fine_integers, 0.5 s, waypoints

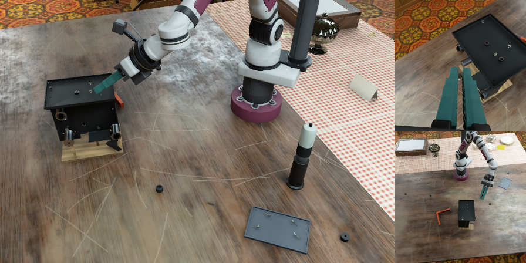R 435 -272 270, 18 -74 -65, -98 -9 -17, 6. Camera 1024 250 795, -68 -31 -66, -42 91 1
43530,-27238,27011,17831,-17660,9865,598

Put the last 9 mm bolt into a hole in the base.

43221,-38413,26011,17300,-14225,11541,0
